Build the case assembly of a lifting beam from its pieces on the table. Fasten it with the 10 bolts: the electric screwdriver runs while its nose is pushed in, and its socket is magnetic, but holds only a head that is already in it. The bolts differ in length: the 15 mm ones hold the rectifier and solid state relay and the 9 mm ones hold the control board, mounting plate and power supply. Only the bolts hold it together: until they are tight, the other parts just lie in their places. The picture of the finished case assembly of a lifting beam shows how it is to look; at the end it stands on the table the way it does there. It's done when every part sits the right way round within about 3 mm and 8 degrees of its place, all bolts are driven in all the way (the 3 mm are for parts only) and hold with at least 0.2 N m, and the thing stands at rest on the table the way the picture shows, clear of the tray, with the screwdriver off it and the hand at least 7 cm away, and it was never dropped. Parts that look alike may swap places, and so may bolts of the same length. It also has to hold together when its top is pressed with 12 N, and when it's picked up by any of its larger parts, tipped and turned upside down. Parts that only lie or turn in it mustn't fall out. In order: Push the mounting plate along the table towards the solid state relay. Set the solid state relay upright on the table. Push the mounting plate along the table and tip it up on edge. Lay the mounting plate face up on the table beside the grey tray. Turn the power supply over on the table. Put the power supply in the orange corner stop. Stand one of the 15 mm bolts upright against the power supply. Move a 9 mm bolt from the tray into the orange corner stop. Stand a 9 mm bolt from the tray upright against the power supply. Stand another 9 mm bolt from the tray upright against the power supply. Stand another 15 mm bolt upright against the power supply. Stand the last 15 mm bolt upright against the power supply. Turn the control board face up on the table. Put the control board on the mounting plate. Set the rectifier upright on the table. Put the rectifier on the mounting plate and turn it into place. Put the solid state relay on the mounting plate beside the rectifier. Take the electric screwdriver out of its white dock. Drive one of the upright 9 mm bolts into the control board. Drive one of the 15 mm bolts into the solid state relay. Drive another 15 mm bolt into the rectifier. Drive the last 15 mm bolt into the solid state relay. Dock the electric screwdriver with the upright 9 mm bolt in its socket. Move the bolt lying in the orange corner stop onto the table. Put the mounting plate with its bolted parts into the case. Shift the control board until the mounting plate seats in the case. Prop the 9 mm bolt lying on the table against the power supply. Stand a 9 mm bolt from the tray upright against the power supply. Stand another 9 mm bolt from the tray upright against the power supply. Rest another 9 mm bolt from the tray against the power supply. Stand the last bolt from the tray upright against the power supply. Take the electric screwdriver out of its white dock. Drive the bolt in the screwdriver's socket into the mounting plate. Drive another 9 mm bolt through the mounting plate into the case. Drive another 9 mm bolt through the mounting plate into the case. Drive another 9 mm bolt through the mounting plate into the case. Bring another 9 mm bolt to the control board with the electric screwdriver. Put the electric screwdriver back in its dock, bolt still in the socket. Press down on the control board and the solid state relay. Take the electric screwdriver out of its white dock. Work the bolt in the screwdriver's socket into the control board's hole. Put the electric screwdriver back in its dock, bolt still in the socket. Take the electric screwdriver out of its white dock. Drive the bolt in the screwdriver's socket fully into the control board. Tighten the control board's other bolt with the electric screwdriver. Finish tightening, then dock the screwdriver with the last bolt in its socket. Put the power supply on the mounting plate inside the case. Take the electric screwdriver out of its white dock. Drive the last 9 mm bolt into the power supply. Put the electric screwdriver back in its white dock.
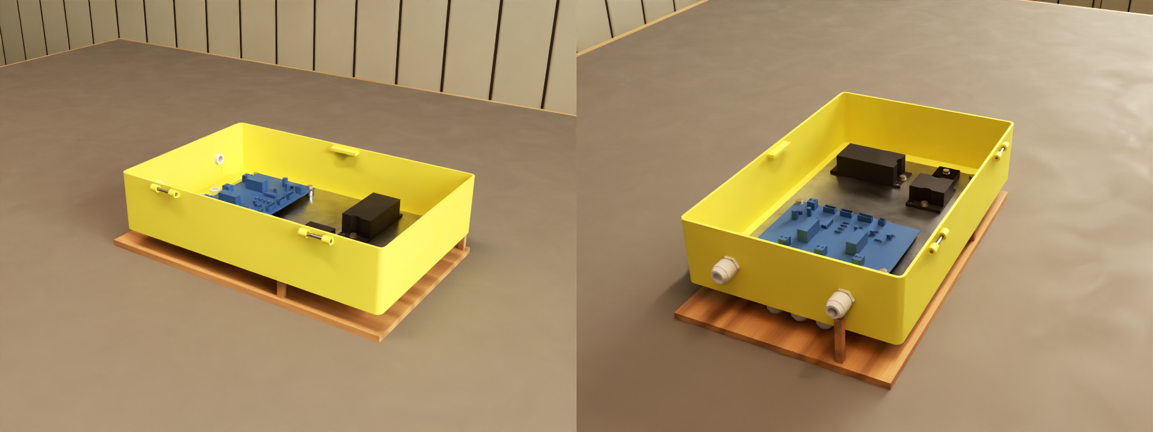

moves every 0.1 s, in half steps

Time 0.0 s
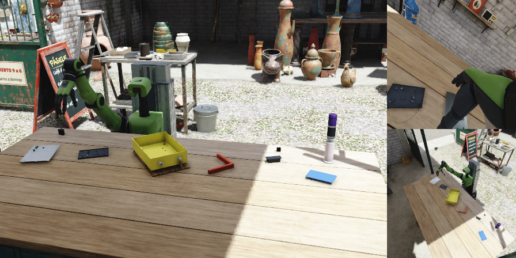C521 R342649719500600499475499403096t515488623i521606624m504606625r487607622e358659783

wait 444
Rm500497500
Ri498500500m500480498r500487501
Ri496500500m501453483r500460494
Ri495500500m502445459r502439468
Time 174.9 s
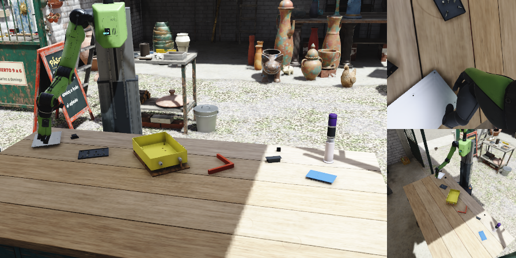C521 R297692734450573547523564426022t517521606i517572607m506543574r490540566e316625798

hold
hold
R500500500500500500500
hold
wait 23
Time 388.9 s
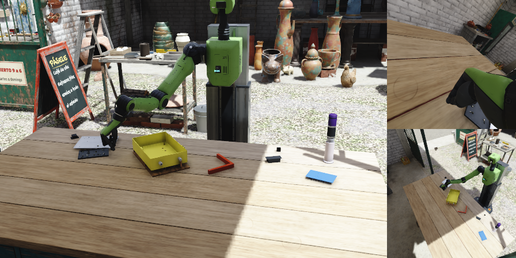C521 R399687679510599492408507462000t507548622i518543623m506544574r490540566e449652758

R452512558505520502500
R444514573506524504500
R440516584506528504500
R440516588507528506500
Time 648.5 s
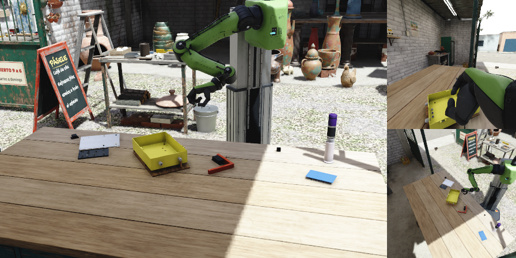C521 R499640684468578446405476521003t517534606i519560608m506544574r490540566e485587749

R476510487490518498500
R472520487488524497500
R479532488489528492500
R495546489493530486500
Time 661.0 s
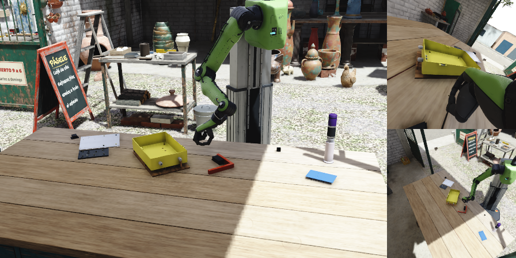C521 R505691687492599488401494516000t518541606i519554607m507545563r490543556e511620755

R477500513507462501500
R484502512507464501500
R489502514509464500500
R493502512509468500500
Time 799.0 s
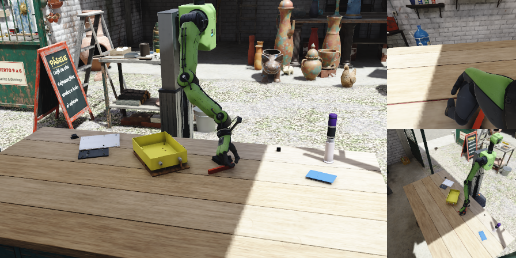C521 R539692636550582472444506417003t518534607i518560608m507544574r490541566e489619724

R403484453482482495500
R400480461483482497500
R398478466486480498500
R399472473488480499500
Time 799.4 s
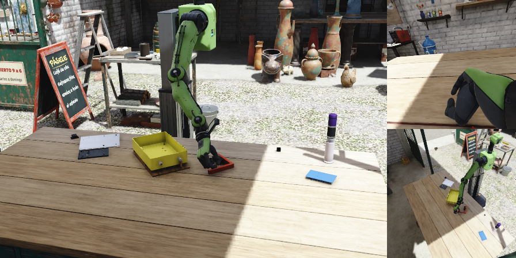C521 R518689628556577470456498410003t518534607i518560608m507544574r490541566e477614721

R399468479491478500500
R404466488495476503500
R403464497497476504500
R402460504500476504500
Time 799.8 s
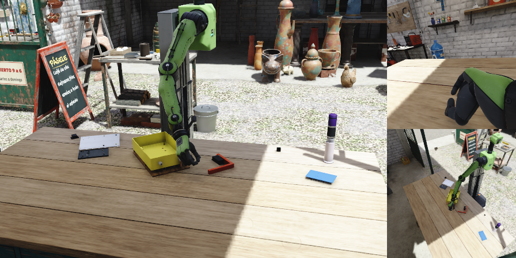C521 R498682625559577476471493404003t518534607i518560608m507544574r490541566e467606719

R403458510504476505500
R405458518508476507500
R406458527513476509500
R411462536519478511500
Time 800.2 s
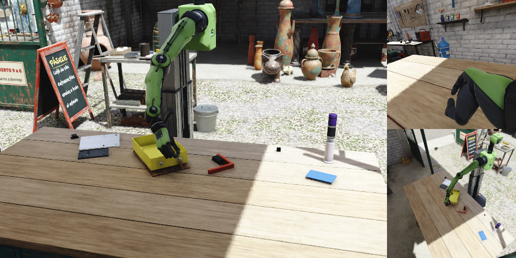C521 R478674629558581491488497401003t518534607i518560608m507544574r490541566e457595717

R413468541522482514500
R414478547525488515500
R416486551528492518500
R417496555526498518500
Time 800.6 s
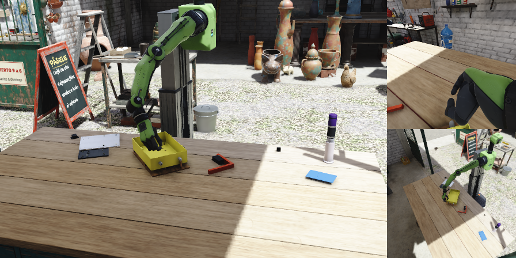C521 R459669639549586510497513401003t518534607i518560608m507544574r490541566e451585716

R422504555525502519500
R429508551522506518500
R439510544517506516500
R451510536513506514500
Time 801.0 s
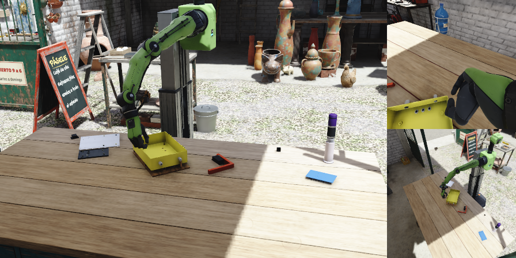C521 R444671649539589522492528404003t518534607i518560608m507544574r490541566e446579717

R460508528510506511500
R477504517505504506500
R491502509
R499500503
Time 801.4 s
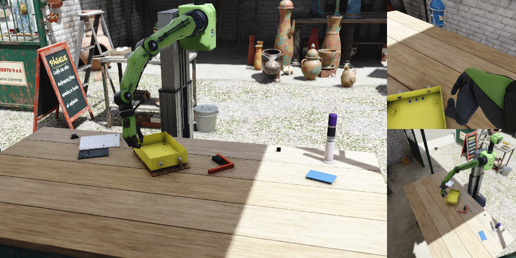C521 R438672653535590525487531406003t518534607i518560608m507544574r490541566e445577717

hold
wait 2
R496498502 B500500495
R481500507500504500500 B500500483
R455500517500508500500 B500500467
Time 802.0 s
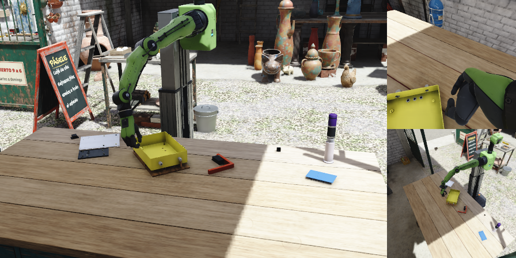C521 R434672654535590524485531406003t518534607i518560608m507544574r490541566e442577719

R430500529500512500500 B500500452
R422498537500512500500 B500500440
R428498540500512500500 B500500431
R445498537500510500500 B500500426
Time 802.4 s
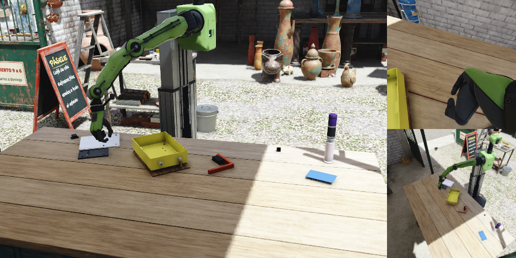C521 R393672675540590515462531413003t518534607i518560608m507544574r490541566e422581734

R465500530500508500500 B500500424
R482500517 B500500427
R497500504 B500500433
R513500485500498500500 B500500443
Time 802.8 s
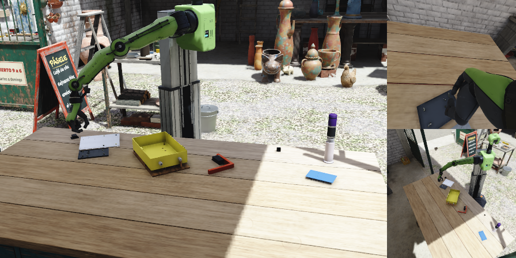C521 R360672705542590505442531424003t518534607i518560608m507544574r490541566e404583754

R527500467500494500500 B500500454
R540500453500490500500 B500500469
R549500439500488500500 B500500485
R556500431501486502500
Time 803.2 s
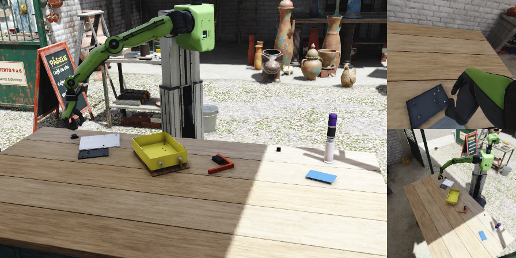C521 R355672710543590503439531427003t518534607i518560608m507544574r490541566e398580759

R552500438501488502500
R537498461500492500500
R520498482500496500500
R506498495
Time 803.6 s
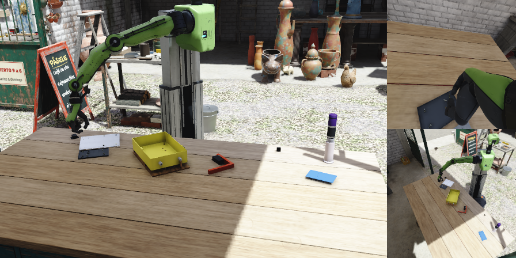C521 R363672700542590506444531423003t518534607i518560608m507544574r490541566e399577754

hold
hold
hold
hold
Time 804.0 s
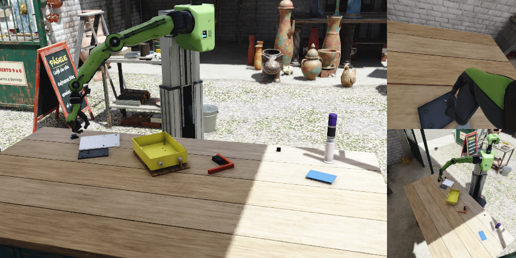C521 R363672700542590506444531423003t518534607i518560608m507544574r490541566e399577754

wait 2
R500506500
R500518500e500520500
R500534500e500534500
R500542500e500542500
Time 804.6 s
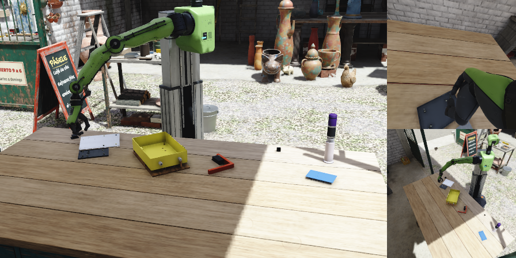C521 R363676700542591506444531423003t518534607i518560608m507544574r490541566e399580754

R500536500e500538500
R500520500
hold
hold
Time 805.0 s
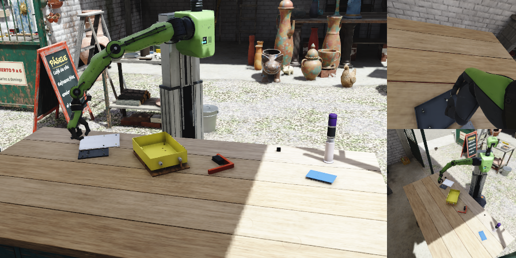C521 R363681700542591506444531423003t518534607i518560608m507544574r490541566e399585754

hold
hold
hold
hold
hold
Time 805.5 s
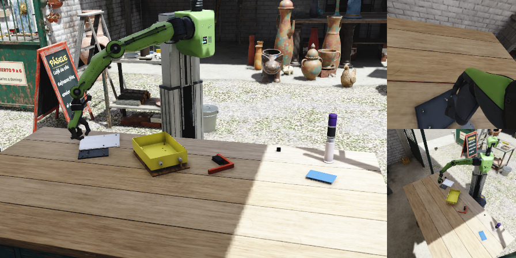C521 R363681700542591506444531423003t518534607i518560608m507544574r490541566e399585754

R498504501501502502500
R495518503499504507500
R495530503498508514500
R497538504496510520500
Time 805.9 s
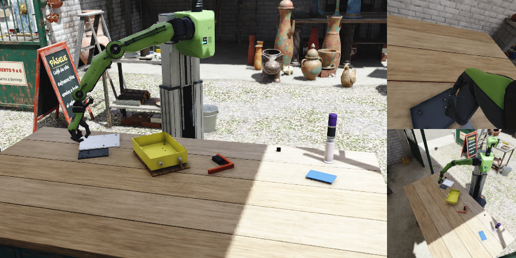C521 R362684701537593504440527425003t518534607i518560608m507544574r490541566e399586754

R501540502493512523500
R503538501493512528500
R503532501493514528500
R503526501492512526500
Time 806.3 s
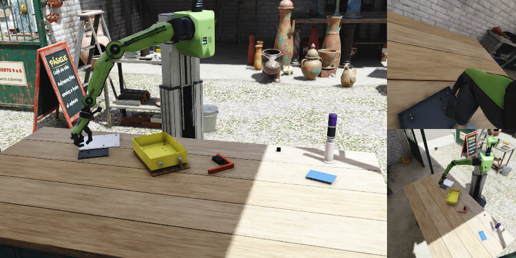C521 R362693701518598496429510430003t518534607i518560608m507544574r490541566e398586756

R501526502492508519500
R501528502492502511500
R498532501493500503500
R500528500494498501500
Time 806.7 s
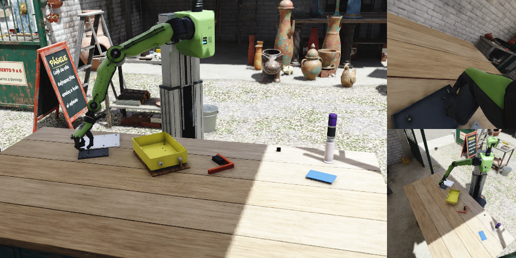C521 R361699701511599490427501431003t518534607i518560608m507544574r490541566e399593760

R500524500496498500500
R502518499
R502512499498500501500
R500506500
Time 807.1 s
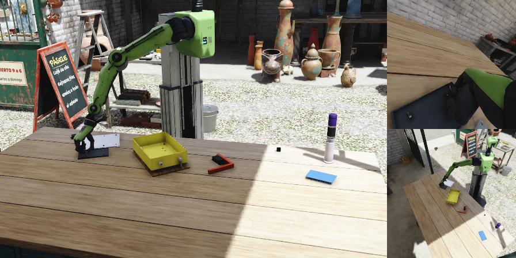C521 R362702700511599488428500431003t518534607i518560608m507544574r490541566e401599762

hold
R500500500
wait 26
R503500496498502501500
R504500494
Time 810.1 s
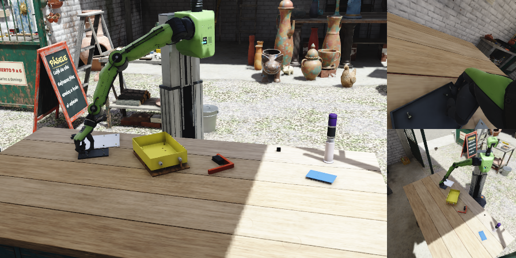C521 R361702700511599488428499431003t518534607i518560608m507544574r490541566e401600762

R505504491
R505508491496500502500
R505508491
R505508491496502502500
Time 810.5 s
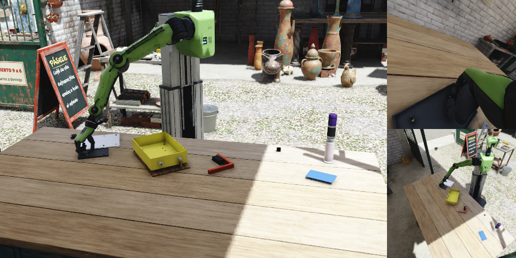C521 R362703698510598486427498431003t518534607i518560608m507544574r490541566e402602762

R505506491
R505508491498500501500
R502508495498500501500
R501510497
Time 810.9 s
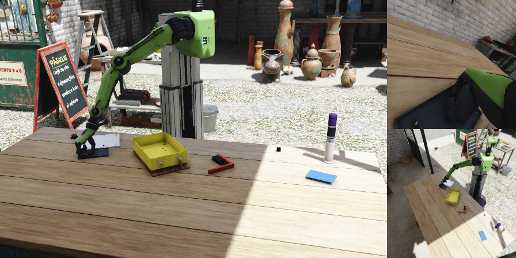C521 R363705696509598484427496432003t518534606i518560608m507544574r490541566e403605762

R500510500
R500510500500498500500
R500510500t499499501
R500510500500500500500t499498502
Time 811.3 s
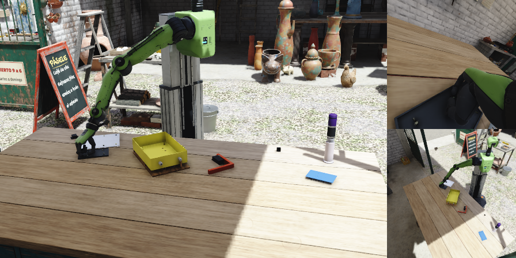C521 R363705697509598484428495431002t518535605i518560607m507544574r490541566e404606762

R500510500
hold
Rt499498503
Rt500499502i500499500
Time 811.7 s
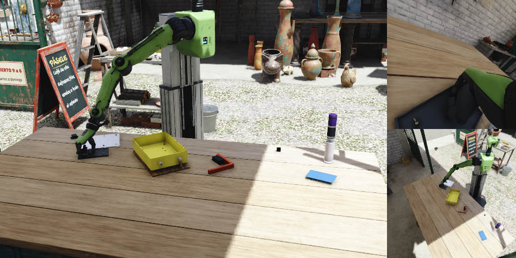C521 R363705696509598484427495431002t518535605i518560607m507544574r490541566e404606762

Rt500501501i500498500
Rt500503499i500496498m500500497r500500497
Rt501505499i501495498
Rt500505499m500500497r500500497
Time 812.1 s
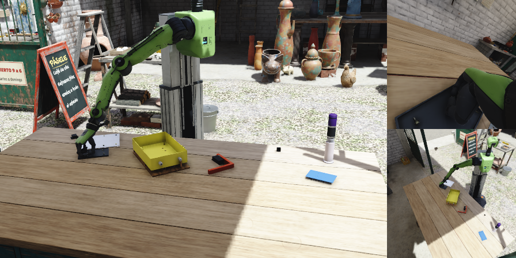C521 R363706697509598484427495431000t518538603i519557606m507544571r490541563e404606762

Rm500500497r500500497
Ri500498500m500500497
Rt500501501m500500497r500500497
Rt500501501i500498500m500500497r500501497
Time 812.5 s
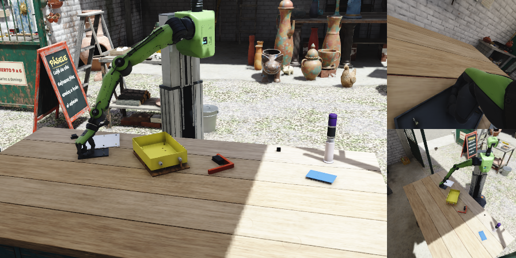C521 R363706696509598484427495431000t518540603i519555605m507544568r490541560e404607762

Rt500502501m500500497
Ri500498500m500500497r500501497
Ri500497500m500500497
Rt500502500m500501498r500501498
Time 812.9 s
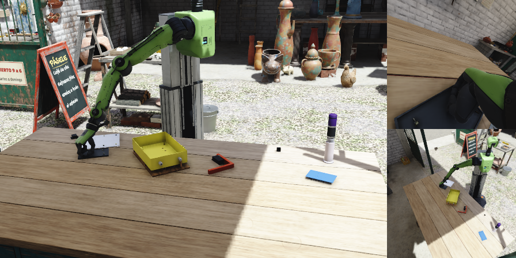C521 R363706696509598484427495431000t518541603i519555606m507544564r490542557e404606762

Rt500503500
hold
R500506500
hold
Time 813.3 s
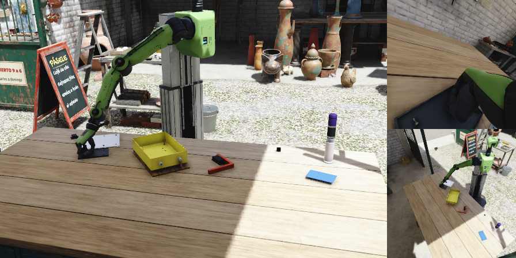C521 R363706696509598484427495431000t518541604i519554606m507545563r490543556e404606762

Ri501496498
R500506500
Ri501496499
R500504500
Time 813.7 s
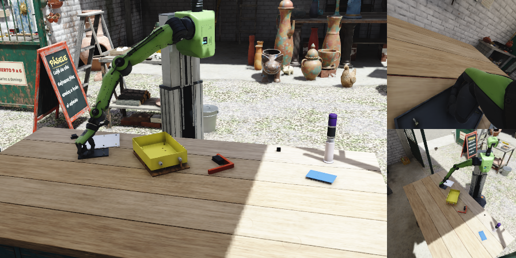C521 R363706696509598484427495431000t518541604i519554606m507545563r490543556e404606762

hold
Rt500504499
hold
R500504500
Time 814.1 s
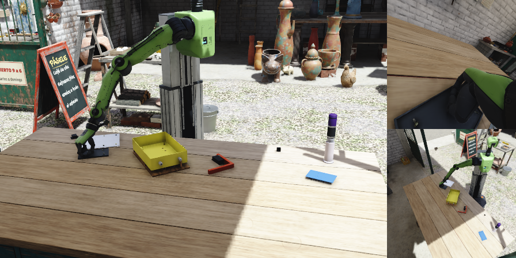C521 R363705696509598484427495431000t518541604i520554607m507545563r490543556e404606762

Ri500496498
R500502500
Rt501505498
hold
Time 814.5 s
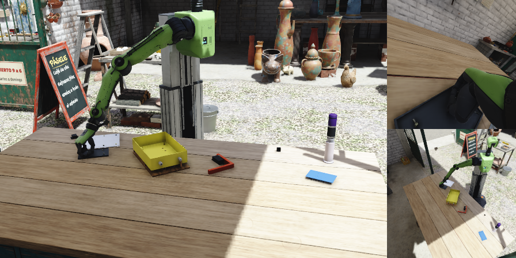C521 R363705696509598484427495431000t518541605i519554607m507545563r490543556e404606762

hold
hold
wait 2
R501500502
R501498502
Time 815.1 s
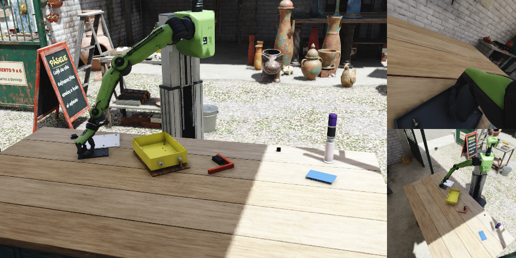C521 R363705696509598484427495431000t518541605i519554607m507545563r490543556e404606762

R500496500500500500500
R502492499
hold
R501496502500500500500
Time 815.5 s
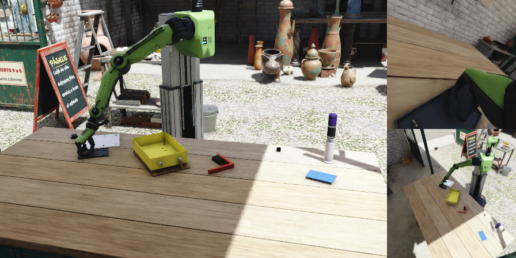C521 R363704696509598484427496432000t518541605i519554607m507545563r490543556e403604762

hold
hold
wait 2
R500496500
R501492502500502500500t501504498i501497499
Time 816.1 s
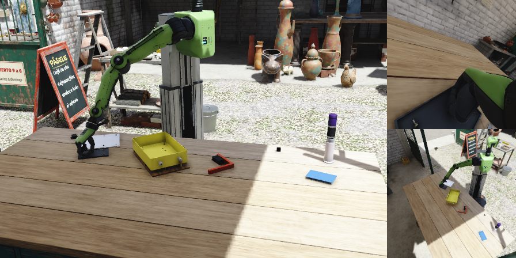C521 R363704696509598485427496432000t518541605i519554607m507545563r490543556e403603762

R501492502t500503499
R501492502i500498499r500500501
R502494499500500500500m500500501
hold
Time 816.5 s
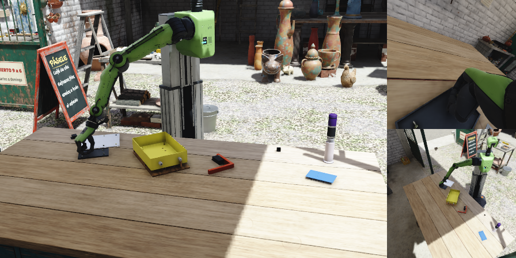C521 R363703696509598485426496432000t518541605i519554607m507545563r490543556e402601761

R501500502m500500502r500500501
Rt501502498r500499501
hold
Ri500498499r500499501
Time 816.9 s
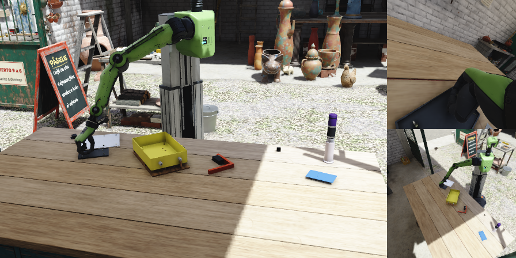C521 R363703696509598485427497432000t518541605i519554607m507545565r490542558e402601761

Rt500502499r500500501
hold
Rm500499501
hold
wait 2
